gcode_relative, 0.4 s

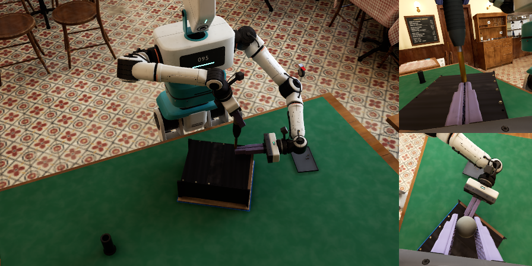R 449 34 1091, 0 41 -91, 100 1 0, 33. L 453 34 921, -34 -94 -9, -94 34 0, 1. Base. Camera 1446 -502 2160, -66 24 -71, 36 93 -2

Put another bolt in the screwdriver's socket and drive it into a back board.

T1 G91 G1 X-0.2 Y-0.9 Z4.0 A0.0 B0.0 C0.0 S0.8
T2 G91 G1 X-0.4 Y-0.2 Z-0.1 A-1.8 B0.9 C0.4 S0.0
